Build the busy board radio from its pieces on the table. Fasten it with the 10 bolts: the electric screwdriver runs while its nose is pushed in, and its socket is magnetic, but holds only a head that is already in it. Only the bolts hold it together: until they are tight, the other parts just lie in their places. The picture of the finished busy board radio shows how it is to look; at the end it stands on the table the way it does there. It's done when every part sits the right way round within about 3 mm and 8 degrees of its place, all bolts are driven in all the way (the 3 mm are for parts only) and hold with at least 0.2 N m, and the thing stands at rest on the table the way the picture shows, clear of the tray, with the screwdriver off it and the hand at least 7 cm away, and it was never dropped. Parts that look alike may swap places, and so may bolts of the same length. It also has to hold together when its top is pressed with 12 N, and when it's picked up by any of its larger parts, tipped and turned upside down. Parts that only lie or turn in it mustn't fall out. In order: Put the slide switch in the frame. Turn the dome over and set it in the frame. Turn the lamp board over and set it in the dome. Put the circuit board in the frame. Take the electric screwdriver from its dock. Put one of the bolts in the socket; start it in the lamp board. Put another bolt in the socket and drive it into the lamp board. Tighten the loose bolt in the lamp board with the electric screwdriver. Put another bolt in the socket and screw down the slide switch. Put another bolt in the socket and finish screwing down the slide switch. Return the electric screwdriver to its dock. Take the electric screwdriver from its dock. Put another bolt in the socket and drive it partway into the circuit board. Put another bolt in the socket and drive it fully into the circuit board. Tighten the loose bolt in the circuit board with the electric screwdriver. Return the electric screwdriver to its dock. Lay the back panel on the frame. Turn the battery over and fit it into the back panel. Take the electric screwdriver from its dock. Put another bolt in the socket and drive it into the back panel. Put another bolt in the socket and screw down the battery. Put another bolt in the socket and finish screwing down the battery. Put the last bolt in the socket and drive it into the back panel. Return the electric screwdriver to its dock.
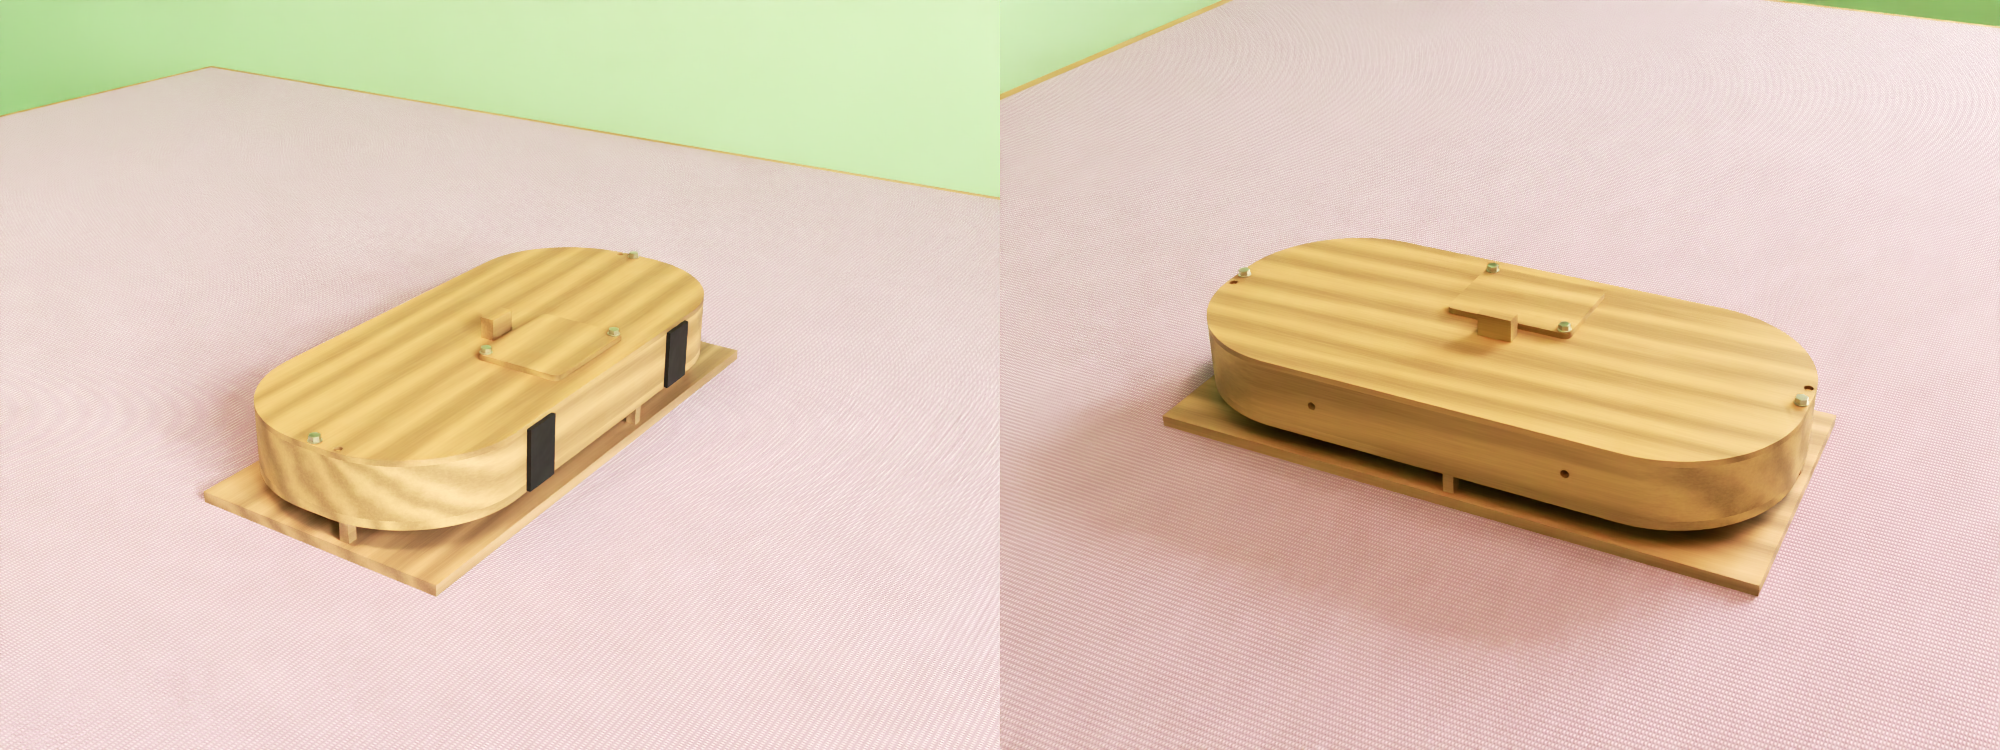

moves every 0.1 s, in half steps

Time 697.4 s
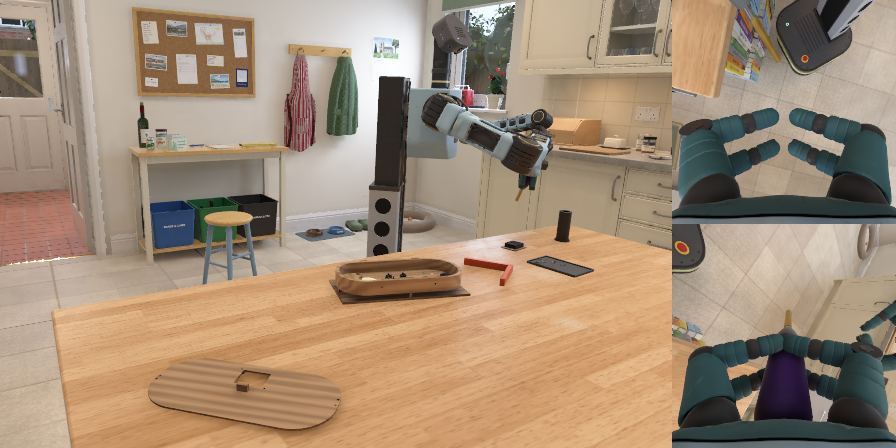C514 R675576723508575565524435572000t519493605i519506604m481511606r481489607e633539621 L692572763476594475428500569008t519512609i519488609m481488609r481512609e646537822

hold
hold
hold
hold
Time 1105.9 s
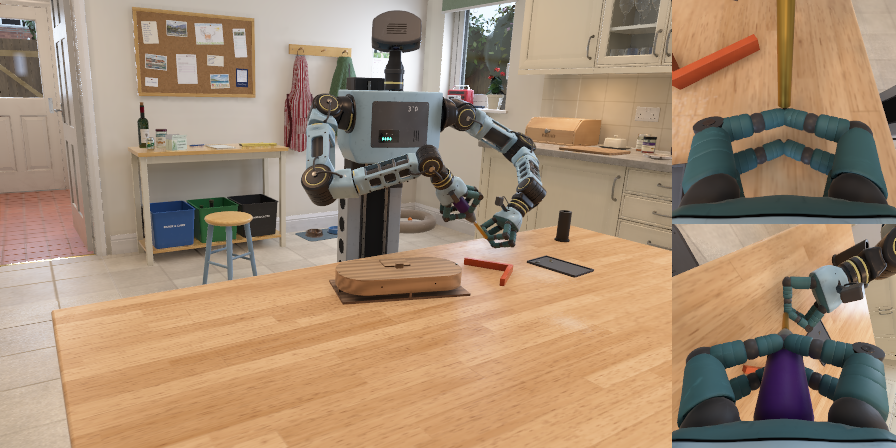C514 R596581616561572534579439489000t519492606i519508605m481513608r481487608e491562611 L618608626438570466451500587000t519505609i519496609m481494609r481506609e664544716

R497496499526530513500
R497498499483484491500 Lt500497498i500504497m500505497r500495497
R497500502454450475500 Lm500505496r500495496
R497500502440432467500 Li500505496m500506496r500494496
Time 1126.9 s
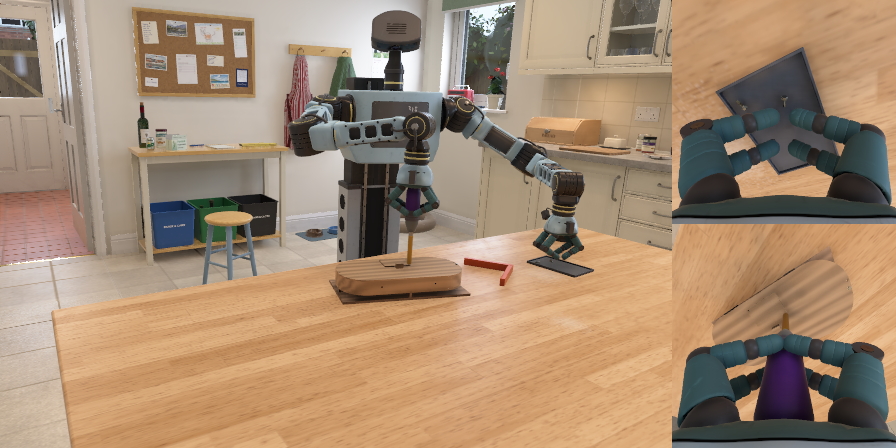C514 R547572557497600499596502471000t519492605i519507605m481513608r481487608e483526594 L659610602499600503598501519008t519512609i519488609m481488609r481512609e660549677

hold
hold
R498506501
hold
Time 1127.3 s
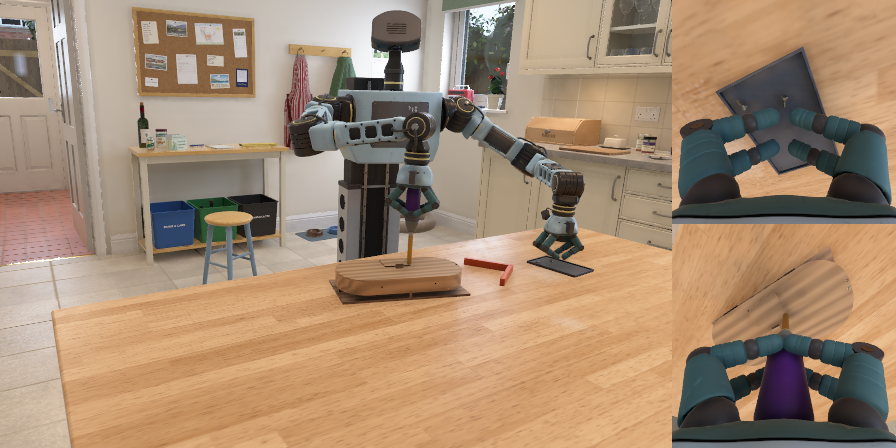C514 R547572557497600499596502471000t519492605i519507605m481513608r481487608e483526594 L659610602499600503598501519008t519512609i519488609m481488609r481512609e660549677

hold
hold
hold
hold
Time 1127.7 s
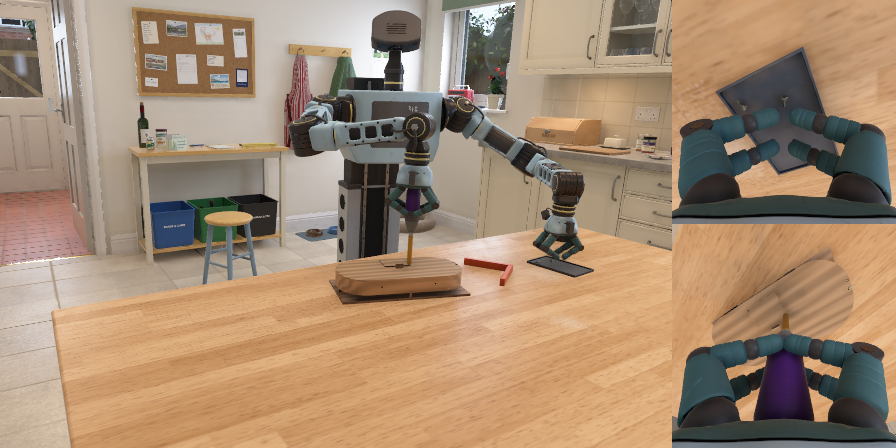C514 R547572557497600499596502471000t519492605i519507605m481513608r481487608e483526594 L659610602499600503598501519008t519512609i519488609m481488609r481512609e660549677

R498506501
hold
hold
hold
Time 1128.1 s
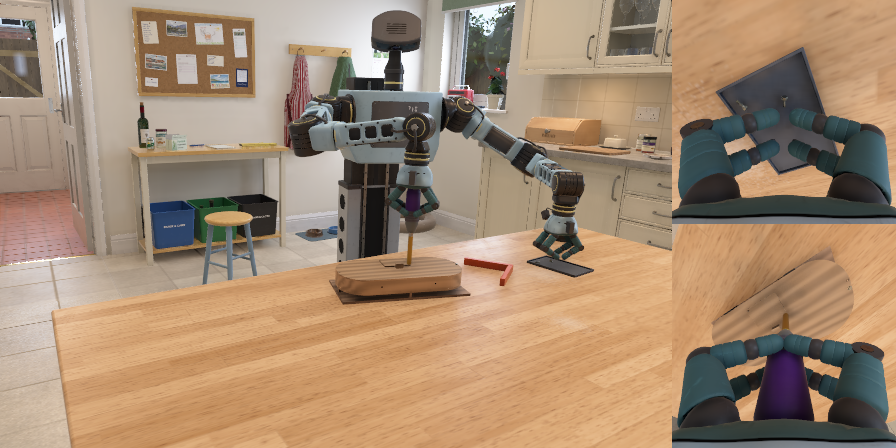C514 R547572557497600499596502471000t519492605i519507605m481513608r481487608e483527594 L659610602499600503598501519008t519512609i519488609m481488609r481512609e660549677

hold
hold
R499506503
hold
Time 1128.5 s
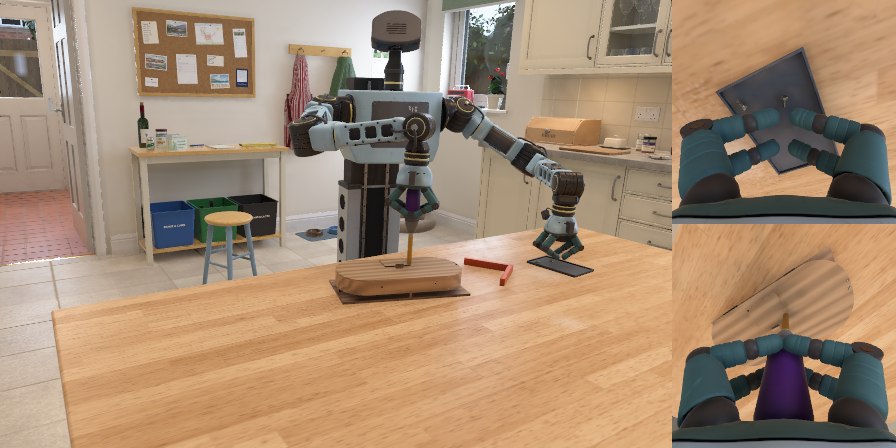C514 R547572557497600499596502471000t519492605i519507605m481513608r481487608e483527594 L659610602499600503598501519008t519512609i519488609m481488609r481512609e660549677

hold
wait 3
Re519560513
R498504501
R497500502
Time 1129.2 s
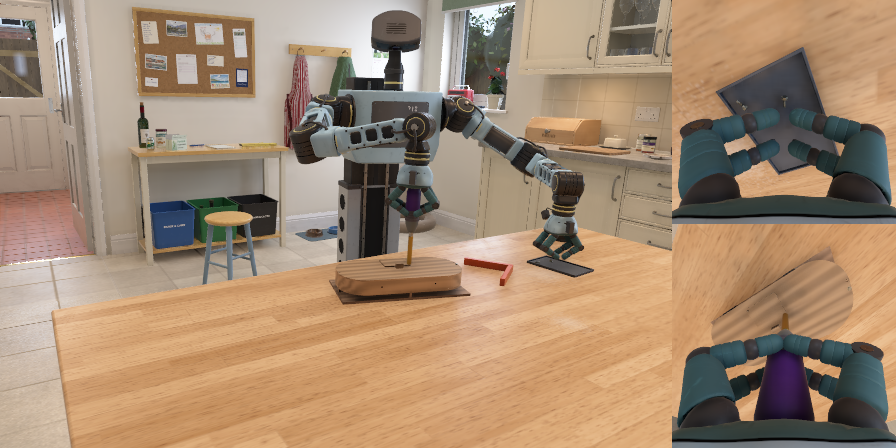C514 R547572557497600499596502471000t519492605i519507605m481513608r481487608e485532595 L659610602499600503598501519008t519512609i519488609m481488609r481512609e660549677

R494494501500500496500e493500499
R480494502499500482500e456492504
R464496502500500468500
R452502500502500455500
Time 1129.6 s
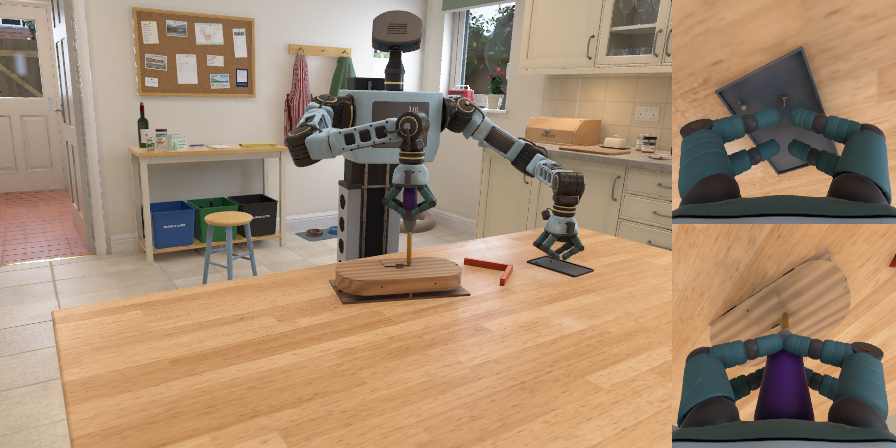C514 R545571557505600499596495471000t519492605i519507605m481513608r481487608e479533596 L660611602498600503598501519008t519512609i519488609m481488609r481512609e660549678

R446506498502500451500
R448510497504500450500
R448514497504500450500
R451518498504500450500
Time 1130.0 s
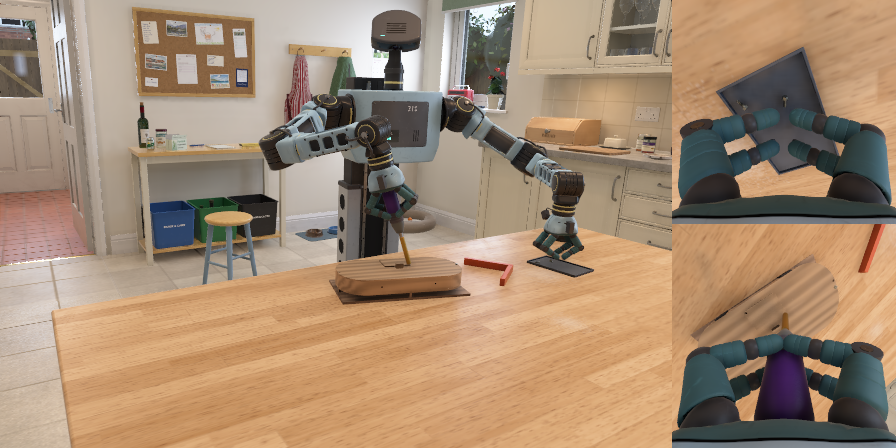C514 R538573556530596500592472471000t519492605i519507605m481513608r481487608e462537603 L659610602498600503598501519008t519512609i519488609m481488609r481512609e660549678

R453518499502500455500
R466508501501500469500
R480498502
R489490501
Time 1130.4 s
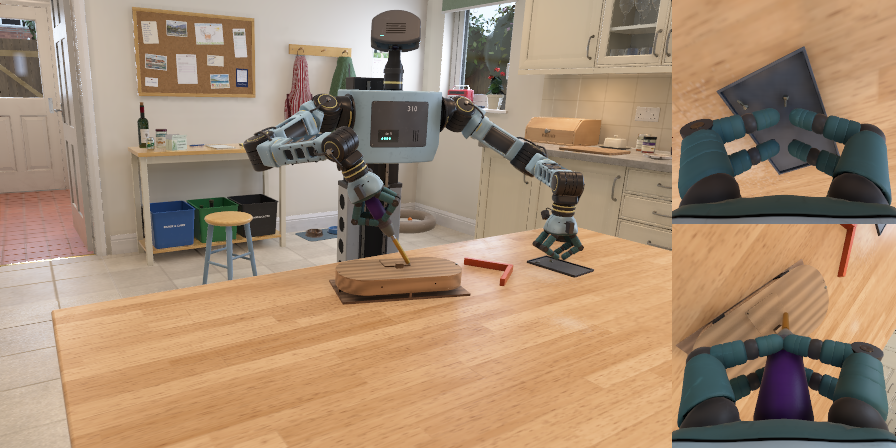C514 R531575556551586502582451471000t519492605i519507604m481513608r481487608e452538610 L659610602499600503598501519008t519512609i519488609m481488609r481512609e660549678

R492488502
hold
hold
hold
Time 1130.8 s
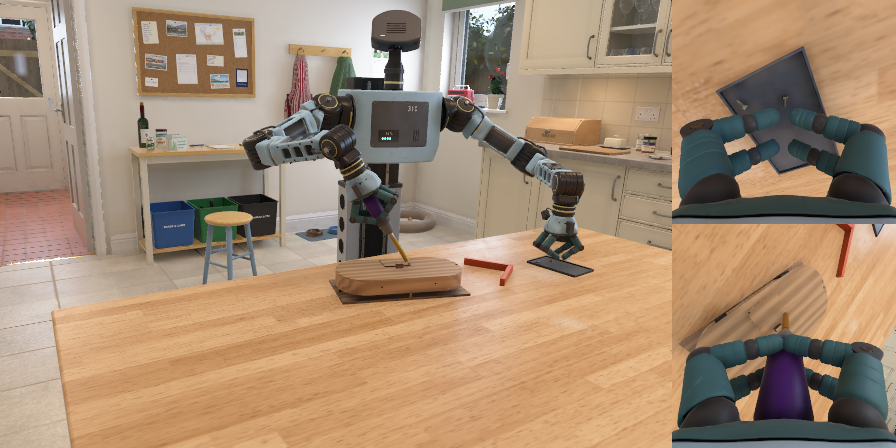C514 R530574556552585502582451471000t519492605i519507604m481513608r481487608e451538611 L659610602499600503598501519008t519512609i519488609m481488609r481512609e660549678

hold
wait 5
R499496503 L499502503
R500494504499500503500 L501508502500502500500
R505488504499500507500 L501516502
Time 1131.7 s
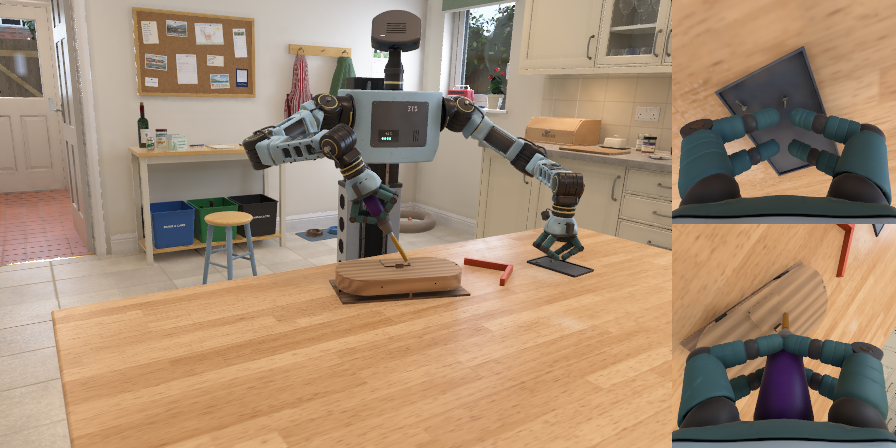C514 R530574556551586502582451471000t519492605i519507604m481513608r481487608e451538611 L659611602499600503598501518008t519512609i519488609m481488609r481512609e660549677

R517480506499500519500 L502524499500504500500
R532474505499500531500 L500528500
R551468506499500547500 L501528502
R564466508497500557500 L500522504
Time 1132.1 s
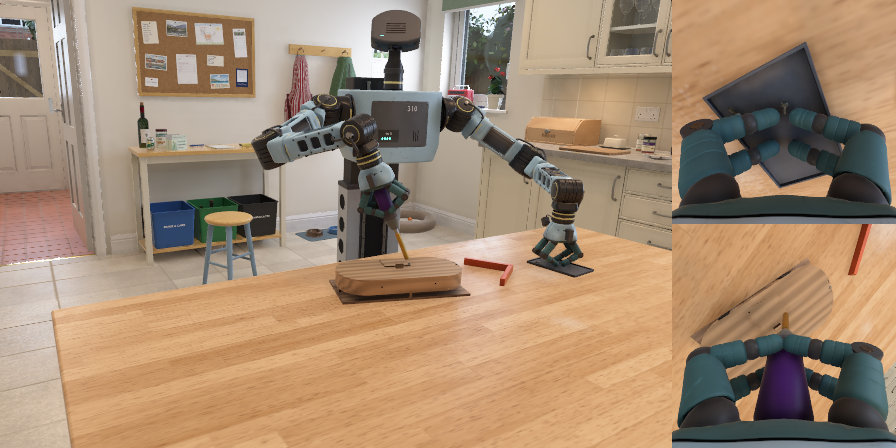C514 R536570556534594502590468471000t519492605i519507604m481513608r481487608e459536605 L659616601499600503599501517008t519512609i519488609m481488608r481512608e659550677

R575464515496502562500 L500516504
R582466527496502558500 L500514504
R588468542496504546500e616450458 L500514504502502499500
R592472561497506531500e595440469 L500512504t500496501i500504501m500503502r500497502
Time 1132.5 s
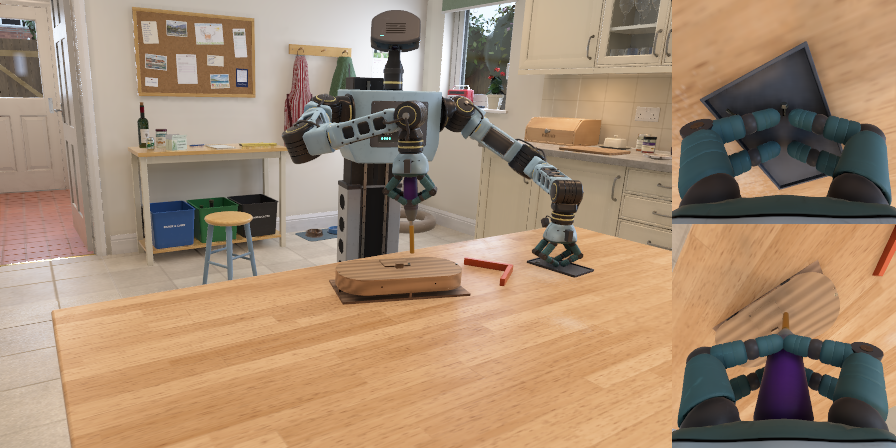C514 R549565561503600500595497470000t519492605i519507604m481513608r481487608e480531595 L659616601499600502599500516006t519511608i519489608m481489607r481511607e658550677

R593478581499510519500e574440481 L500512504
R594482594499510507500e565446489 Lt500496501m500503502r500497502
R592484598501510502500 Lt500496501i500504501m500503502r500497502
R590488599500510500500i500492493e566478499 Lm500503502r500497502
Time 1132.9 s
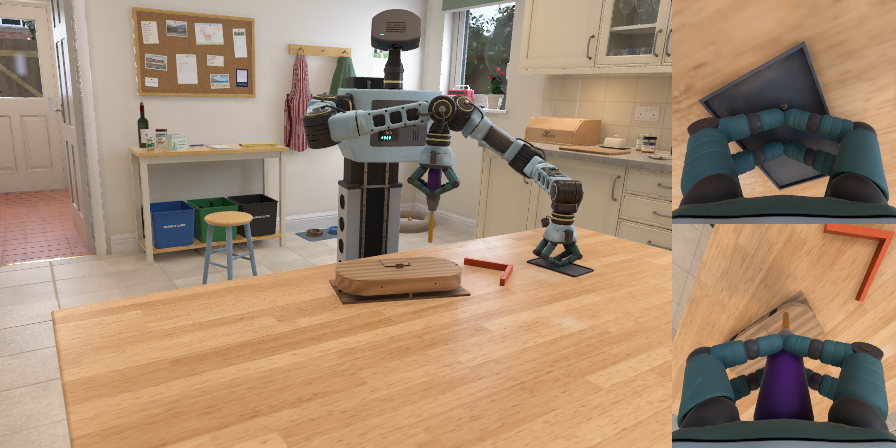C514 R563562575497600499594502465000t519492605i519507604m481513608r481487608e492521592 L660616601499600503599500516000t519507608i519493608m481493607r481507607e658550677

R592492598502512499500 L500508504t500499501i500501501m500501502r500499502
R593494599502512499500e578488509 L500504504t500499499i500502498m500502499r500498499
R590492603501510497500e579478510 L499504503i500502498
R587488605501510497500 L499502503t500498499i500503498m500503499r500497499e499504498
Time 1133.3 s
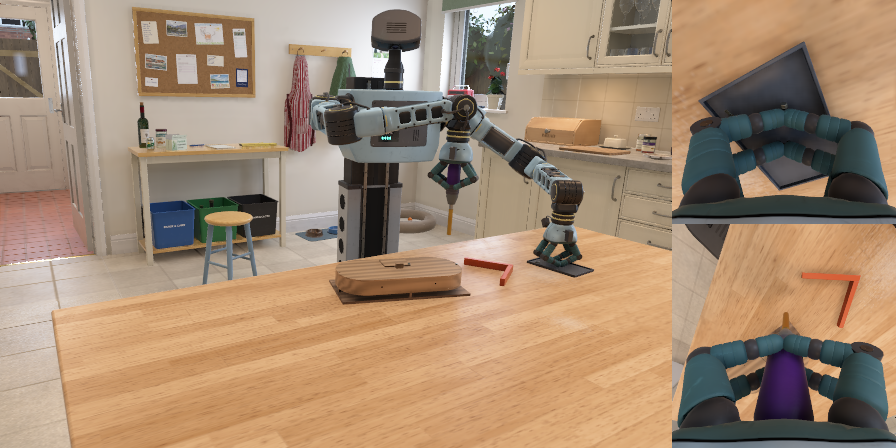C514 R580561594497600499591502458000t519492605i519507604m481513608r481487608e506519594 L660616602499600503599500516000t519505607i519495607m481494607r481506607e658550677

R585486606501510497500 L499500503i500503499
R587484602503512498500 L499498503
R588486600502512499500 L499498503r500497499
R584484593501512497500 Lt500498498i500504497m500504498r500496498
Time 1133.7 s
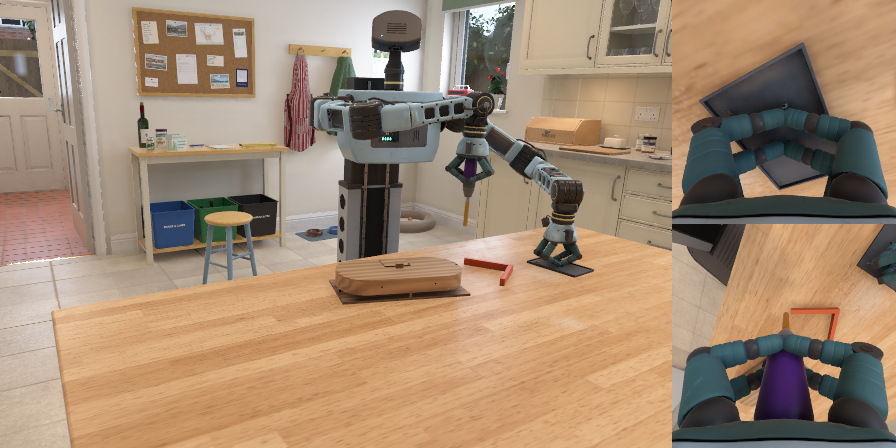C514 R596559611496600500588503452000t519492605i519507604m481513608r481487608e521516598 L660616602499600503599500516000t519505608i519495608m481494608r481506608e658550677

R576484586501510497500 L498498501t500497498i500505497m500505497
R563486575 L497496502r500495497
R546490557501504497500e549486534 L496494500i500506496m500506496r500494496
R530494536501504497500 L496490500t500496497m500507496e501498497
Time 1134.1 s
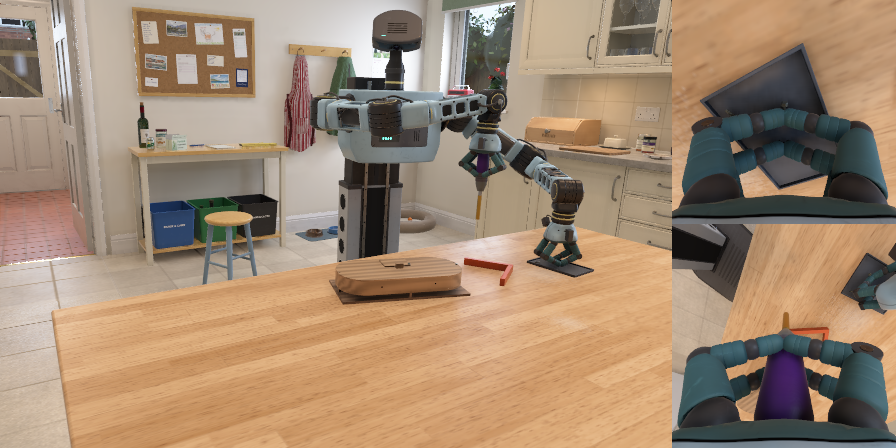C514 R607557623497600500586503448000t519492605i519507604m481513608r481487608e534514606 L660616602499600503599500516000t519505608i519495608m481494608r481506608e658550677

R514496517e514486513 L497484499i500507495r500493496
L498480501t500495496i500508494m500508495r500493495e504500500
L498474501m500508494r500492494
L497472502i500509493m500509493r500491493
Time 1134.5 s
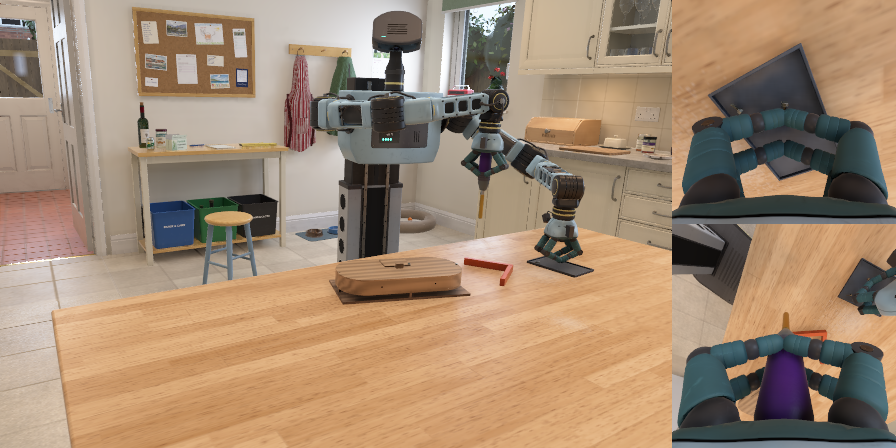C514 R608557624497600500585502447000t519492605i519507604m481513608r481487608e536511608 L660612601499600503599500516000t519505608i519495608m481495608r481506608e659550677

L496478505t500494495
L497482504i500510492m500510492r500490492
Lt500493495
Lt500493494i500511491r500489491
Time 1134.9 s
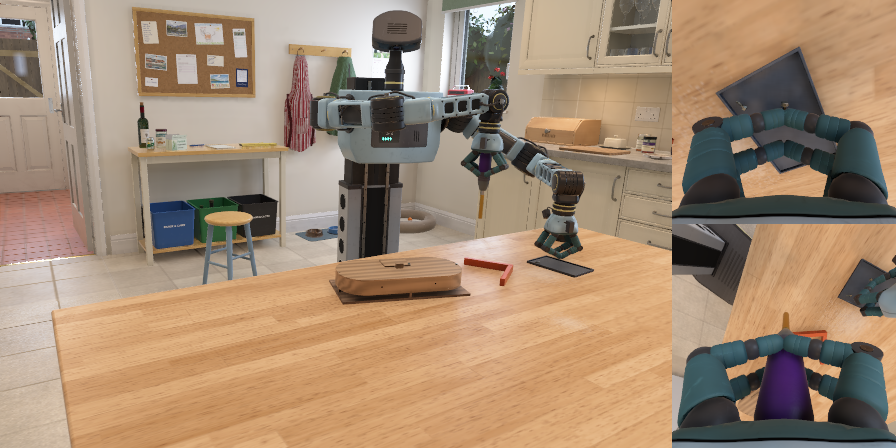C514 R608557624498600501585502447000t519492605i519507604m481513608r481487608e535511607 L659610602499600503599500516000t519505608i519495608m481495608r481505608e660548677

Lm500511491
Lt500492494i500512490
Lt500492493m500512490r500488490
Li500513489m500512489r500488489
Lt500491493m500513489r500487489
hold
Li500513488
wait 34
R497496502499498498500 L497498502498496501500
R496498500501496497500 L495498503498494501500
R493500499502494495500 L491496505497488504500
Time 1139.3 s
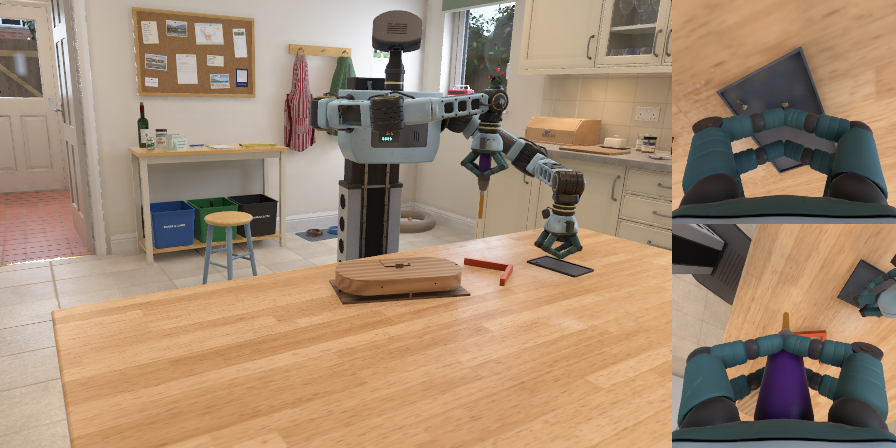C514 R608557624498600500586502448000t519492605i519507604m481513608r481487608e535511607 L659610602499600503598501517000t519505608i519495608m481495608r481505608e660549678

R489502497504490491500 L489494509497482506500
R484506493506486485500 L484494512497472511500
R480508488506480483500 L479494516496464514500
R475510484507476480500 L472494520495456516500
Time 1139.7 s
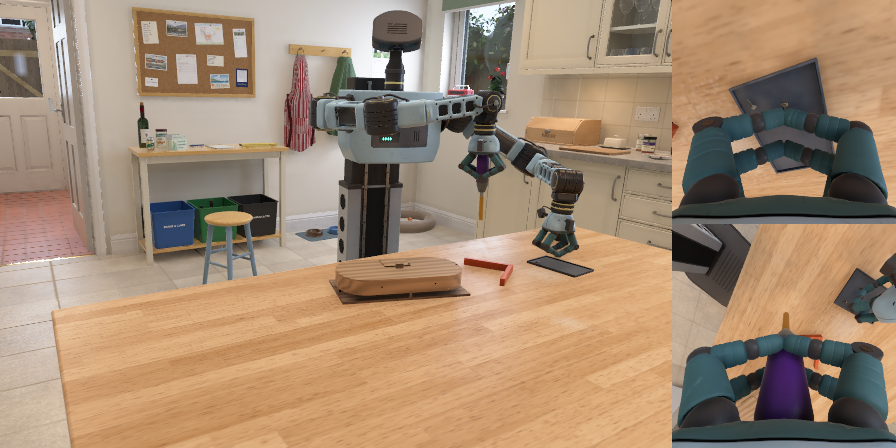C514 R606559623505600503589497455000t519492605i519507604m481513608r481487608e530514603 L657609603493600500595506531000t519505608i519495608m481495608r481505608e661549680

R471512484508472477500 L467494523495450519500
R471514484509470475500 L464494525497444523500
R470516483509468472500 L460496527499442526500
R470518483508468470500 L458496528500440528500
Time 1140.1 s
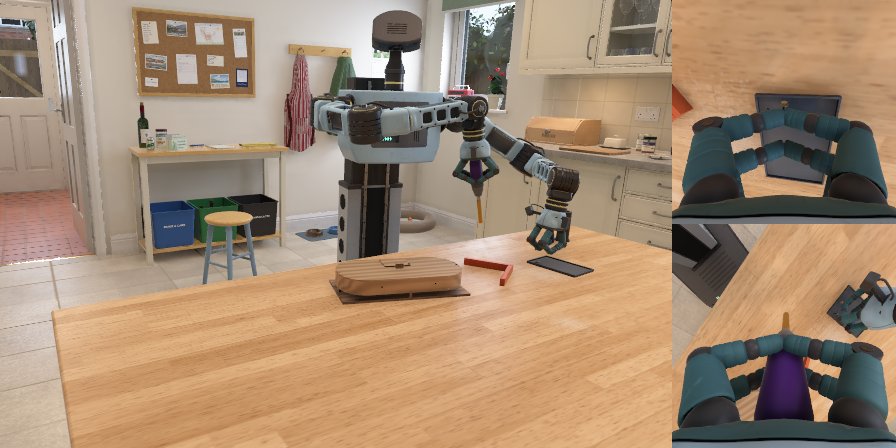C514 R602561620519598510594485471000t519492605i519507604m481513608r481487608e519520597 L651608607482598494579518559000t519505608i519495608m481495608r481505608e662550688

R467518482506468469500 L458496531501442530500
R468518484503470469500 L459496532502442529500
R467516482503470469500 L459496532505442529500
R469516481502470467500 L458498531506444531500
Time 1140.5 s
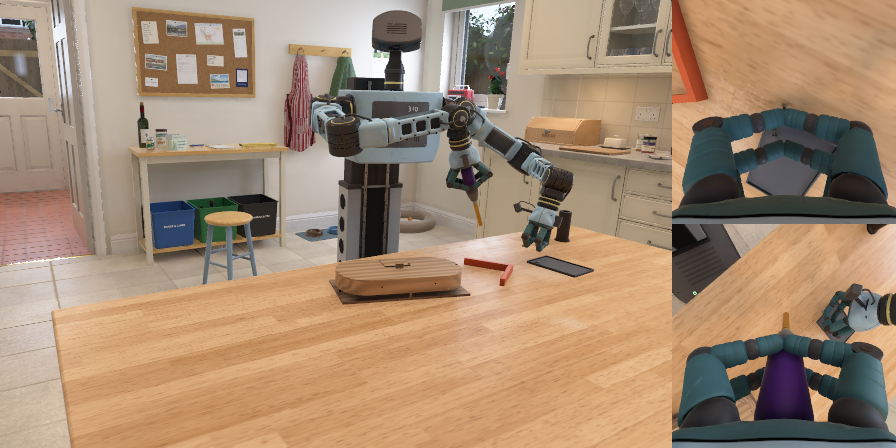C514 R597565617534592518594467488000t519492605i519507604m481513608r481487608e505527594 L644608612470594486549528582000t519505608i519495608m481495608r481505608e663550697

R470518480502470467500 L458500531510444534500
R470520480499472466500 L455500530511446535500
R471518482498472467500 L452500529512446534500
R473518485498474467500 L448500529513448536500
